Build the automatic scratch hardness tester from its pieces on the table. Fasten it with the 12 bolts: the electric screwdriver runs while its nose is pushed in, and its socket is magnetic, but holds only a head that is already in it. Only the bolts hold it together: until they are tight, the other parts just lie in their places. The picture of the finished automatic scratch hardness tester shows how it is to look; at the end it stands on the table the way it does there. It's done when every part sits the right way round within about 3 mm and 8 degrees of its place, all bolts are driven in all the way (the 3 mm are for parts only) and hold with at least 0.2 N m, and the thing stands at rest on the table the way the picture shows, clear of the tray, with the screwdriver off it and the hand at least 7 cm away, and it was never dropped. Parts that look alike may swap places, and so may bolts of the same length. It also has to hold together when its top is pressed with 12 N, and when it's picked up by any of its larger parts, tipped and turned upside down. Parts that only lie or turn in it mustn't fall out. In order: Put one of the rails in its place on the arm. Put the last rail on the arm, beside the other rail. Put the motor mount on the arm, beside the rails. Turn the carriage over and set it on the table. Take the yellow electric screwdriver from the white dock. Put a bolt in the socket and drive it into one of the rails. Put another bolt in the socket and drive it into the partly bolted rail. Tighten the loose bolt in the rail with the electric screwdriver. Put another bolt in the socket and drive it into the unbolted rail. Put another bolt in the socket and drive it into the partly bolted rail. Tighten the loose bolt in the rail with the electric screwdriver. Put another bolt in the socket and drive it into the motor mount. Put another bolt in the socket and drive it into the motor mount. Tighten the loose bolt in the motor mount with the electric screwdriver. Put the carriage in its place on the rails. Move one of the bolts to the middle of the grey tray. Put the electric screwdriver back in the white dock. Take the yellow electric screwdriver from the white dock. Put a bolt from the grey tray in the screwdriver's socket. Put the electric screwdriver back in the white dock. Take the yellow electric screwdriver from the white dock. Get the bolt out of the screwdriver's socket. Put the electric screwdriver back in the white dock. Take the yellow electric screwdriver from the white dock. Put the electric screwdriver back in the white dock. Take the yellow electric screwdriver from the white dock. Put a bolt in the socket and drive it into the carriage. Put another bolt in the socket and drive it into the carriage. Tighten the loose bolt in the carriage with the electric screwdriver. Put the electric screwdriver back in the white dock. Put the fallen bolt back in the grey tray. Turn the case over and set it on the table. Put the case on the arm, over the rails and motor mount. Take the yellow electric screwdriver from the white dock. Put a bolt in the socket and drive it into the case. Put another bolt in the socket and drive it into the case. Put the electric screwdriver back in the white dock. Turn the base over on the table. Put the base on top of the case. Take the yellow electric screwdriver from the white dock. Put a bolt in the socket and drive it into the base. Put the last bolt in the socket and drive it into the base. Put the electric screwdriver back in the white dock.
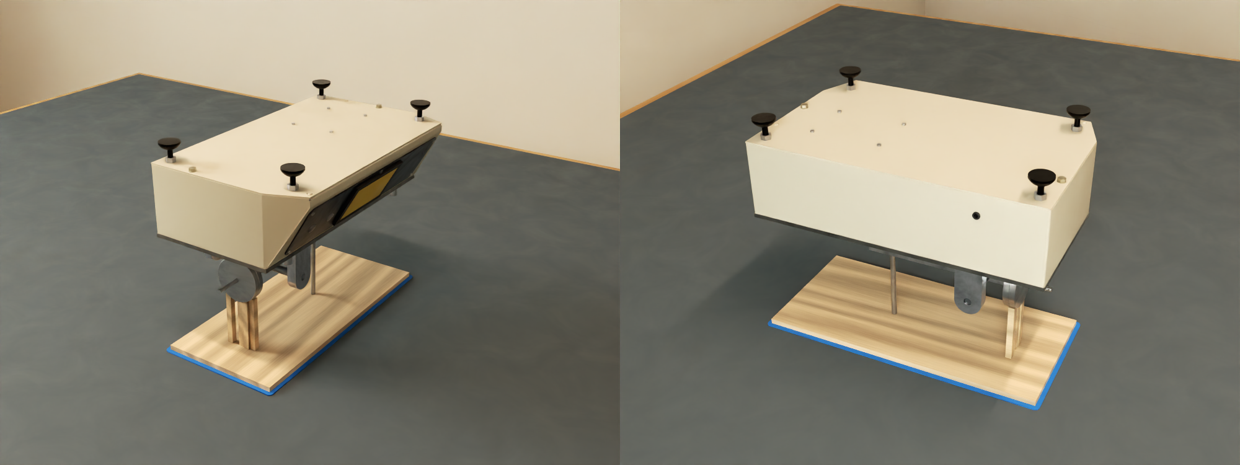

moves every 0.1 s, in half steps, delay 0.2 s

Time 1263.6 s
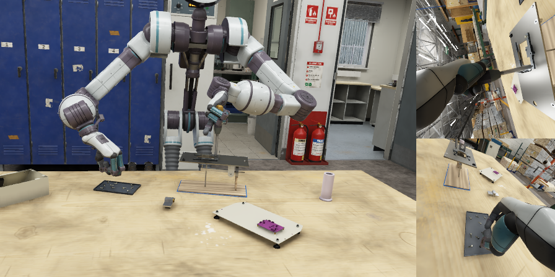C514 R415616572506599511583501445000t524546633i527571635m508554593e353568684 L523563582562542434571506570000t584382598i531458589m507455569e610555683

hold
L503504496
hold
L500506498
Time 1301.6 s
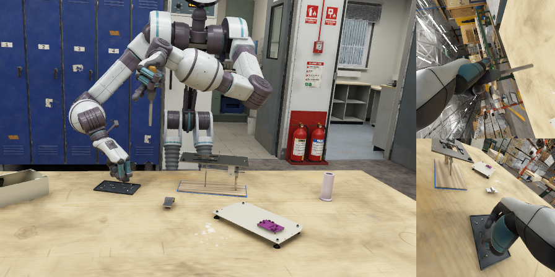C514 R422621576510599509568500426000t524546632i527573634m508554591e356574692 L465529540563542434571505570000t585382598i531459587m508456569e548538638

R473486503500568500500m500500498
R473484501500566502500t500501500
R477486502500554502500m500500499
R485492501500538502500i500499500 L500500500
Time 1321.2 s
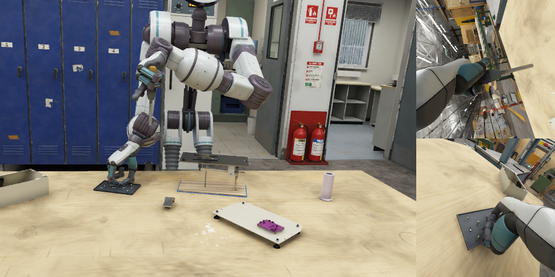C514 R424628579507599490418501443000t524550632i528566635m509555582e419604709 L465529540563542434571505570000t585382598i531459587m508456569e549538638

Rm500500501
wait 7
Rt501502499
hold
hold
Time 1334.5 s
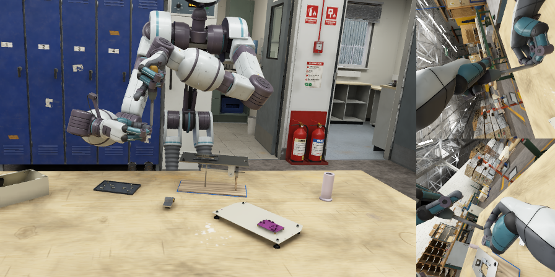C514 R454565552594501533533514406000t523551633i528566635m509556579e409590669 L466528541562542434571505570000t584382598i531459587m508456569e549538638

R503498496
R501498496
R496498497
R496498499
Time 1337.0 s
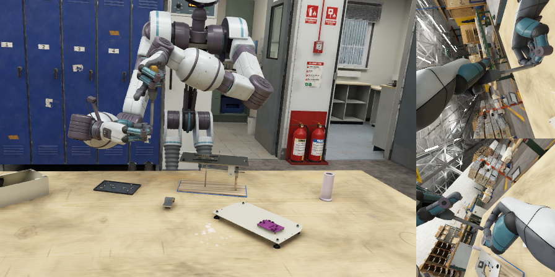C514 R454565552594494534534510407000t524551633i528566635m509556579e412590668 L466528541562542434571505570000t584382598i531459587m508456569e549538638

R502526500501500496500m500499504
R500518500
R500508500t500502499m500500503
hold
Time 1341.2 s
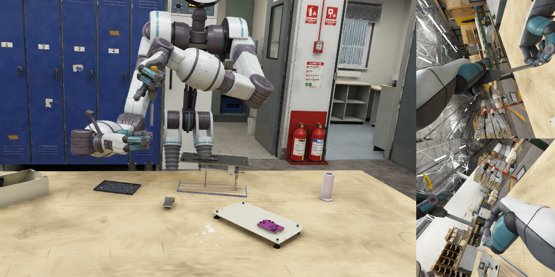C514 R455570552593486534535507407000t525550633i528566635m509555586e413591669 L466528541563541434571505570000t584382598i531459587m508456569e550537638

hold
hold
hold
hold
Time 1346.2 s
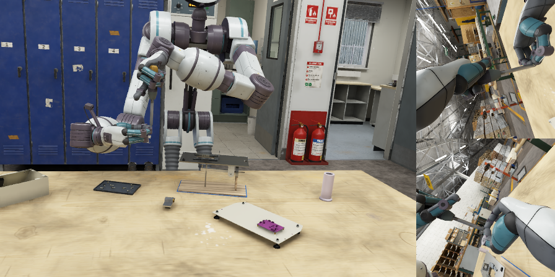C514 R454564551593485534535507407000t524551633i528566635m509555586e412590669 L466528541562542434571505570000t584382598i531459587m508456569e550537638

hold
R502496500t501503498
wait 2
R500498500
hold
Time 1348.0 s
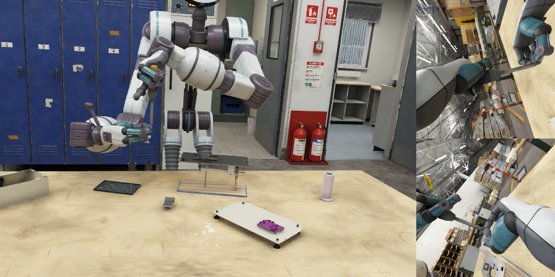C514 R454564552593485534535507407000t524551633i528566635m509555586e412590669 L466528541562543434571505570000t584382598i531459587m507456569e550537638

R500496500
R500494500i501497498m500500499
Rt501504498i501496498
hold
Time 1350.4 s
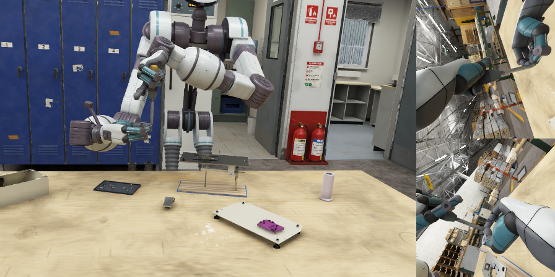C514 R454562552593485534535507407000t523552632i527566636m509555585e408590670 L466528541562543434571505570000t584382598i531459587m507456569e550537638

R500508500m500500498
R502514500m500500497
R502522500
R502530500t501501500
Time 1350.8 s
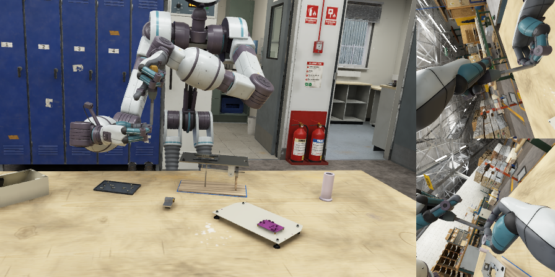C514 R454564552593485534535506407000t524552632i528566636m509555585e408590670 L466528541562542434571505570000t585382598i531459587m508456569e550537638

R502530500i501497498
R500522500m500500501
R498512500
Ri500497498m500500502
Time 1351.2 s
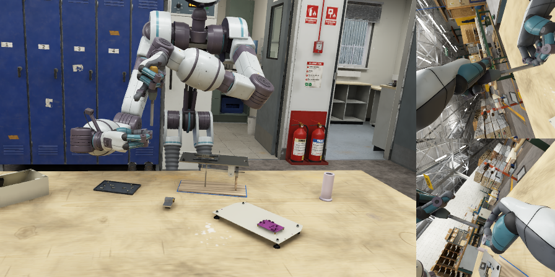C514 R454569552593485534535506407000t524552632i528566636m509555583e409590670 L466529540563542434571505570000t585382598i531459587m508456569e550537638

hold
Rm500500502
hold
hold
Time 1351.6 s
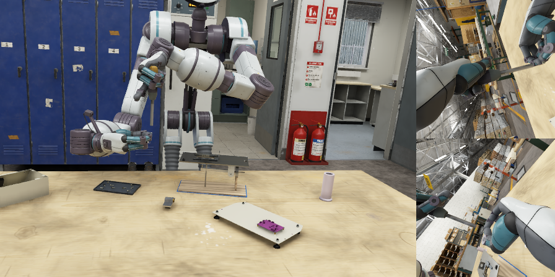C514 R454570552593485534535507407000t524552632i527567636m509555585e409590670 L466528541563541434571505570000t585382598i531459587m508456569e550537638

hold
hold
Rm500500501
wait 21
L502498502
L504496503
L504496503
L506496503
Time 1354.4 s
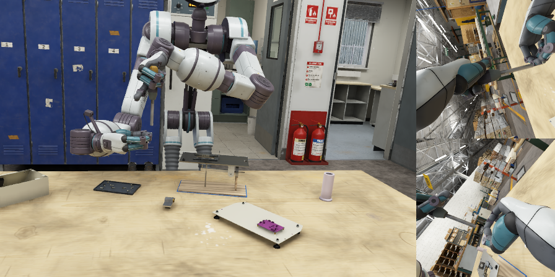C514 R454570552593486534535507407000t524552632i527567636m509554586e409590670 L466528541563541434571505570000t585382598i531459587m508456569e550537638

L506496503
hold
hold
hold
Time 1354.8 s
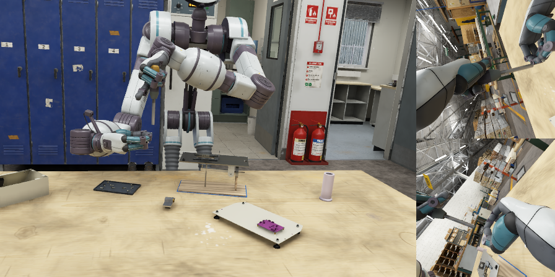C514 R454570552593486534535507407000t524552632i527567636m509554586e409590670 L467528541563541434571505570000t585382598i531459587m508456569e551537638

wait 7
R495508505497502507500t501503499i501495497m500500498
R486520509492504519500m500500496
R472536519490506533500
R460548527485508546500m500500496
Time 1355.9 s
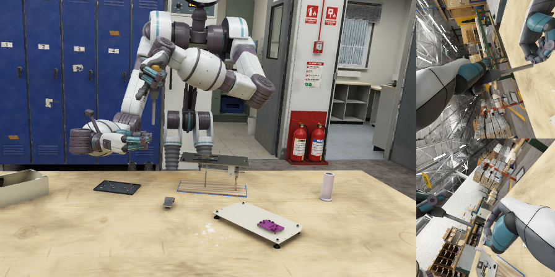C514 R453572552594490533534506406000t524552632i527566636m509555586e408590670 L467528541563541434571505570000t585382598i531459587m508456569e551537638

R453556534481508557500m500500497
R452560536482508562500m500501497
R452564538484510564500m500501498 L500498502
R454566538484510564500
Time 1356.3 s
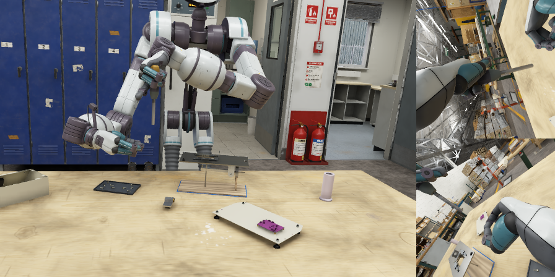C514 R445584558593527527526506404000t524552632i527566636m509555581e396591678 L467528541563541434571505570000t585382598i531459587m508456569e551537638

R456566536484510564500
R457566534484510564500m500500499e448496557
R459568535485510564500
R461570535490510563500
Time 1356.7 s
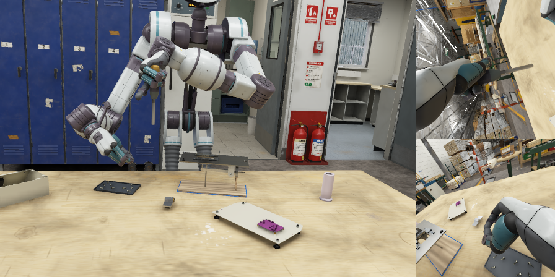C514 R434600565572568515516505401000t524552632i527566636m509556579e381590691 L467528541563541434571505570000t585382598i531459587m508456569e551537638

R463566534490510563500
R467566534490508561500
R474560528492506549500
R484550519495506536500
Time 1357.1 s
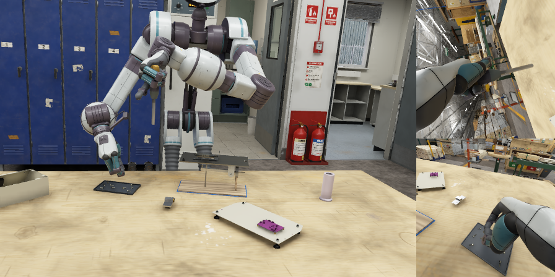C514 R424616571534594504507501400000t524552632i527566636m509556578e373589702 L467528541563541434571505570000t585382598i531459587m508456569e551537638

R492536511498504520500
R497526506
R500516500
R500512500
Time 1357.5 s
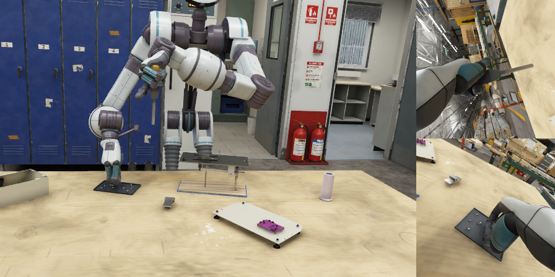C514 R420625575513599500504499400000t524552632i527566636m509556578e373590707 L467528541563541434571505570000t585382598i531459587m508456569e551537638

hold
Rt501503499
Rt501501500i501497498m500500503
Rt500495501i500503499m500498508
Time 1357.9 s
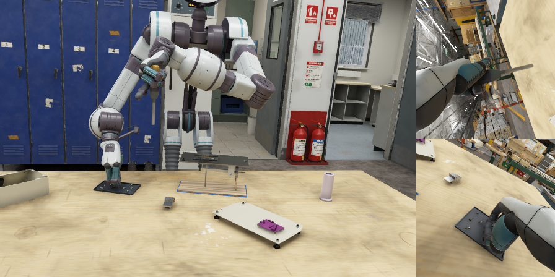C514 R420626575513599500504499400000t524552632i528566636m509556578e373590708 L467528541563541434571505570000t585382598i531459587m508456569e551537638

Rt500491501i499507499m500499509
Rt500490502i499507500m500500508
Rt500490502i499506500m499501508
Rt500495501i500502500
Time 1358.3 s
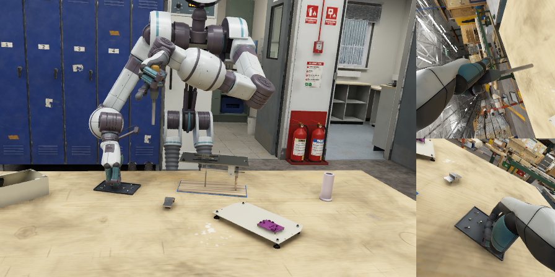C514 R420627575513599500504500400000t524549631i527571635m509554586e373590708 L467528541563541434571505570000t585382598i531459587m508456569e551537638

Rt500498500m500500503
Rt500501500m500500501
R500496500
R498490502t500502500i500499500
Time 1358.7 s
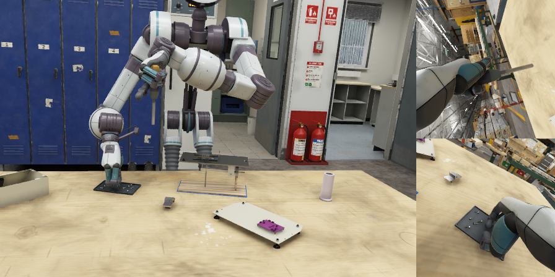C514 R420627575513599500504500400003t524541633i527574635m508555593e373590708 L467528541563541434571505570000t585382598i531459587m508456569e551537638

R490478500t500501500i499500500
R482470497t500502499i500498499m500500499
R473462495t500504498i500496498m500499496
R467462494i501496498e482486490
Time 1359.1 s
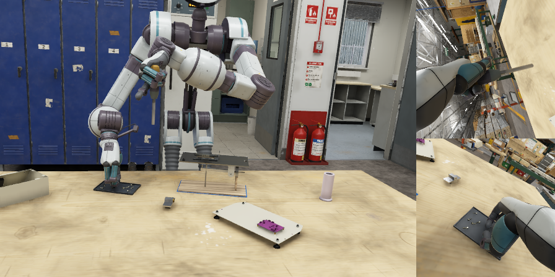C514 R418624575513599500504500400001t524543633i527574635m508555593e372590708 L467528541563541434571505570000t585382598i531459587m508456569e551537638

R469468494m500500496
R478478496t500502500i500498500m500500496
R488488500m500500496
Rm500500496
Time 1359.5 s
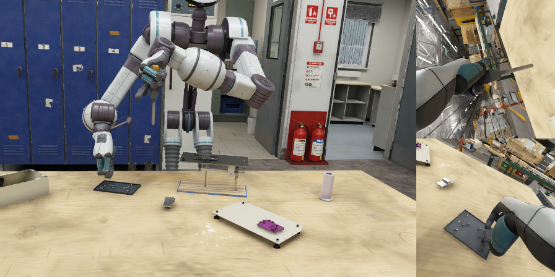C514 R412617574513599500504500400000t524547631i528570633m508554588e368587706 L467528541563541434571505570000t585382598i531459587m508456569e551537638

Rt500502500i500499500m500500496
Rt500498502i500502502m500500504
Rm500500505
hold
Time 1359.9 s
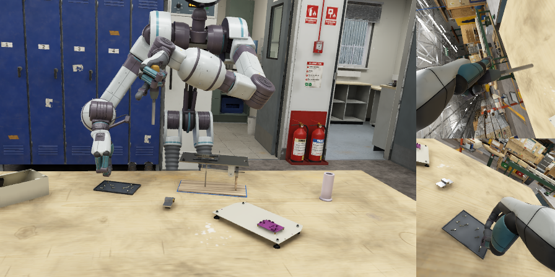C514 R411616574513599500504500400000t524548632i528569634m509554583e367586706 L467528541563541434571505570000t585382598i531459587m508456569e551537638

Rm500501506
hold
hold
Rm500500501
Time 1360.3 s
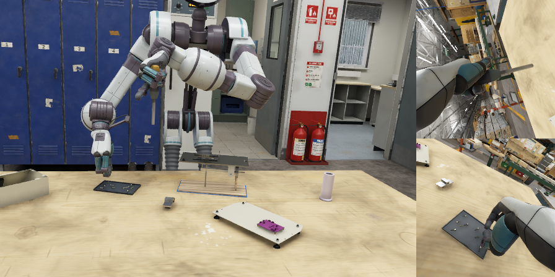C514 R411616574513599500504500400000t524546633i528571635m509554591e367586706 L467528541563541434571505570000t585382598i531459587m508456569e551537638

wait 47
R500500500500498502500t500498500i499502500
R502502500500490502500t500497500i499503500
R502504500500480500500
R504508503500466500500t500499500
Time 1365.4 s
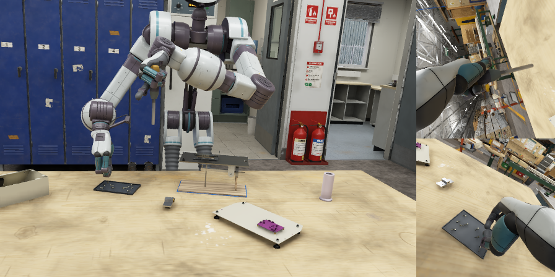C514 R411616574512599500505500400000t524545633i527572635m509554593e367586706 L467528541563541434571505570000t585382598i531459587m508456569e551537638

R506512503500452500500
R507512503500442498500
R507512503500436498500e459458461
R507514503500434498500
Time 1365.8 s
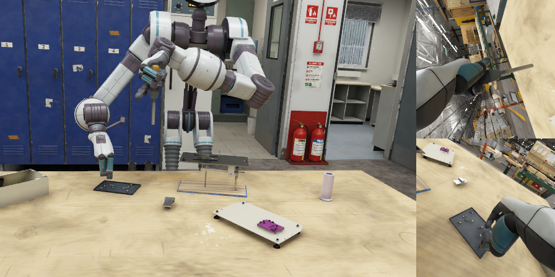C514 R413618574510599504533500406000t524543634i527573635m509554593e360581703 L467528541563541434571505570000t585382598i531459587m508456569e551537638

R509516506500436498500
R507518503500444498500
R507522503502454498500
R506524503502468498500
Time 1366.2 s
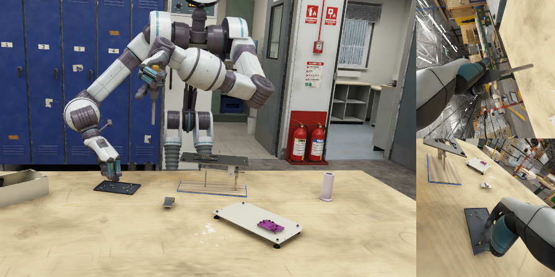C514 R414622575508599508572500430000t524543634i527574635m509554593e353572694 L467528541563541434571505570000t585382598i531459587m508456569e551537638

R504522503500482500500
R502516502
R500508502
R500502500
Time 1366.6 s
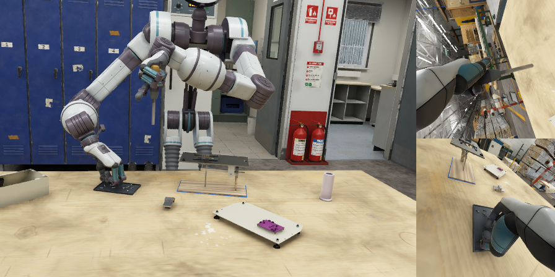C514 R415627576506599509584500446000t524543634i527574635m509554593e354571688 L467528541563541434571505570000t585382598i531459587m508456569e551537638

hold
hold
hold
R500500500
hold
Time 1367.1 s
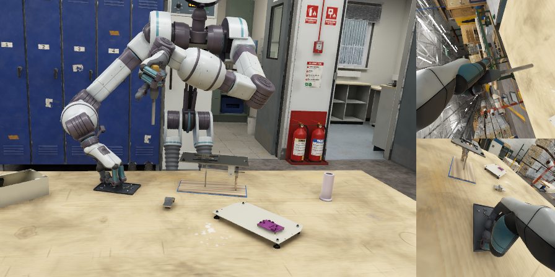C514 R415627576506599509584500446000t524543633i527574635m509554593e354571688 L467528541563541434571505570000t585382598i531459587m508456569e551537638

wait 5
R500502500
R500504500
R500504500
R500506502
hold
R500504500t500503500i500497500
Rt500505500i501495500
hold
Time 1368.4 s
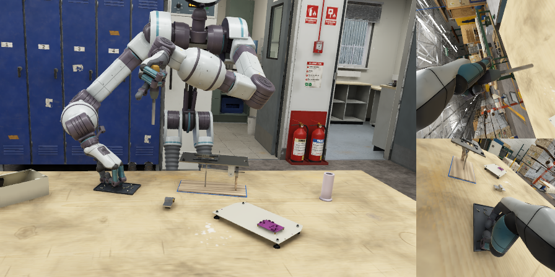C514 R415627576506599509584500446000t524544633i527573635m509554593e354571688 L467528541563541434571505570000t585382598i531459587m508456569e551537638

Rt500504500i501496500
Ri500496501
Rt500503501
R500504502t500499500i499500500
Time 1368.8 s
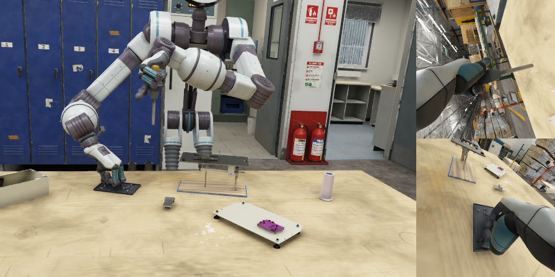C514 R415628576506599509584500446000t524549633i528568635m509554593e354571688 L467528541563541434571505570000t585382598i531459587m508456569e551537638

Rt500503499i500497499m500500497
Rt501504498i501496498m500499496
hold
Rm500500496
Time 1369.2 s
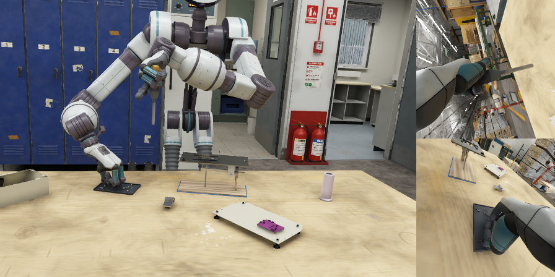C514 R415628576506599509584500446000t524550633i528567635m509554593e354571688 L467528541563541434571505570000t585382598i531459587m508456569e551537638

Rm500500496e493490497
Rm500500496
Rm500500496
Rm500500496
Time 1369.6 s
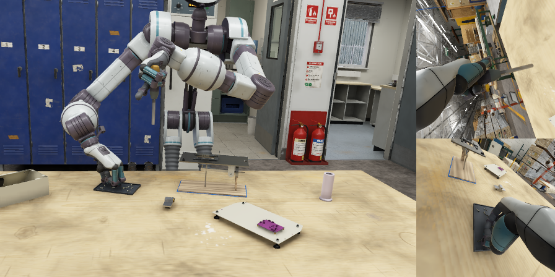C514 R415627576506599509584500446000t524550633i528566635m509554587e353571688 L467528541563541434571505570000t585382598i531459587m508456569e551537638

Rm500500496
Rm500500496
Rm500501497
hold
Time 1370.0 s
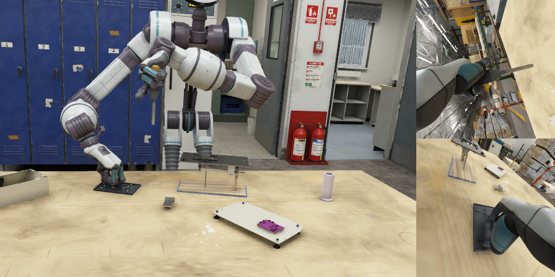C514 R415627576506599509584500446000t524550633i528566635m509554582e353570688 L467528541563541434571505570000t585382598i531459587m508456569e551537638

Rm500502499
Rm500501499
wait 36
R502500500
R504492501502498500500
R510484502502488498500
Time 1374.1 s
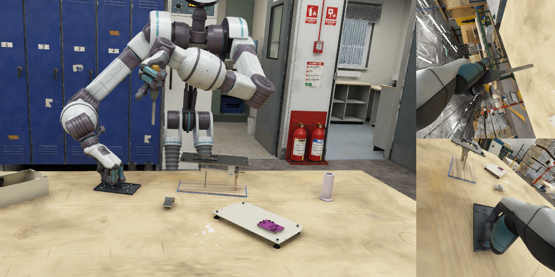C514 R415627576506599509584500446000t524550633i528566635m509556579e353570688 L467528541563541434571505570000t585382598i531459587m508456569e551537638

R520478500500476498500t501504498
R528488501500468500500
R528502501502468500500
R520512502502476498500
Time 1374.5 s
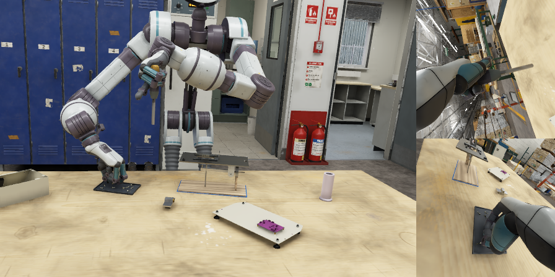C514 R417625576506599510589500454000t524550633i528566635m509556579e353569685 L467528541563541434571505570000t585382598i531459587m508456569e551537638

R508516500502488498500
R502514500
R500510502
hold
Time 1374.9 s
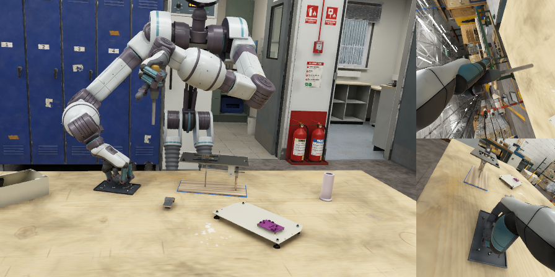C514 R421627576504599512595500470000t524550633i528566635m509556579e357569679 L467528541563541434571505570000t585382598i531459587m508456569e551537638

hold
R500504500t500502499i500498499
Rt500499500i500500501
Ri500501500
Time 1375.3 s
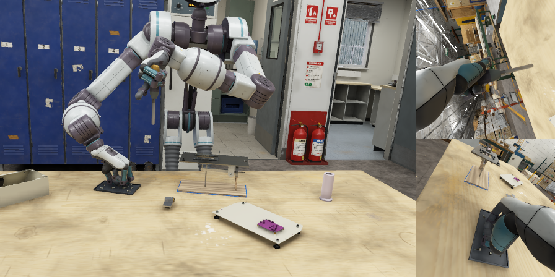C514 R421627577504599512595500470000t524550633i528566635m509556579e357570679 L467528541563541434571505570000t585382598i531459587m508456569e551537638

Rt500499500
Rt500498500i500502500
Rt500497500i500503500
Rt500493501i499508501m500500501
